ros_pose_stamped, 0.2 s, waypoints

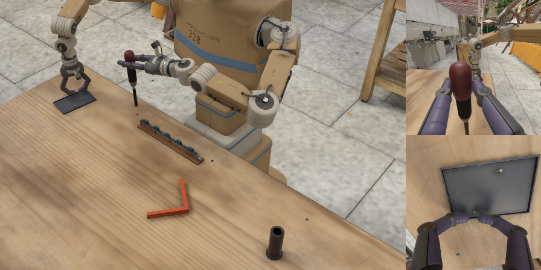R 413 -449 11, 0 0 -100, 95 -32 0, 14, tips 0 -15 130, 0 15 131. L 377 -107 306, 13 -98 -12, -99 -14 2, 16, tips 0 -6 151, 0 -39 157. Base. Camera 1220 992 1178, -55 -50 -67, -67 74 -1
right_pose: {position: {x: 0.4131, y: -0.4494, z: 0.0111}, orientation: {x: 0.812, y: 0.584, z: 0.001, w: 0.002}}
right_gripper: {position: 0.0136}
right_thumb: {thumb_x: 0.0000, thumb_y: -0.0152, thumb_z: 0.1303}
right_index: {index_x: 0.0000, index_y: 0.0150, index_z: 0.1306}
left_pose: {position: {x: 0.3769, y: -0.1068, z: 0.3058}, orientation: {x: 0.571, y: -0.486, z: 0.493, w: 0.442}}
left_gripper: {position: 0.0156}
left_thumb: {thumb_x: 0.0000, thumb_y: -0.0064, thumb_z: 0.1508}
left_index: {index_x: 0.0000, index_y: -0.0386, index_z: 0.1568}
base: {forward: 0.0000, left: 0.0000, turn_left: 0.000}

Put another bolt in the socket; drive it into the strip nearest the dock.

right_pose: {position: {x: 0.4129, y: -0.4500, z: 0.0073}, orientation: {x: 0.812, y: 0.584, z: 0.001, w: 0.003}}
right_gripper: {position: 0.0135}
right_thumb: {thumb_x: 0.0000, thumb_y: -0.0148, thumb_z: 0.1304}
right_index: {index_x: 0.0000, index_y: 0.0143, index_z: 0.1306}
left_pose: {position: {x: 0.3770, y: -0.1066, z: 0.3063}, orientation: {x: 0.570, y: -0.487, z: 0.493, w: 0.441}}
left_gripper: {position: 0.0004}
left_thumb: {thumb_x: 0.0020, thumb_y: -0.0594, thumb_z: 0.1058}
left_index: {index_x: -0.0020, index_y: 0.0265, index_z: 0.1389}
base: {forward: 0.0001, left: 0.0000, turn_left: 0.000}
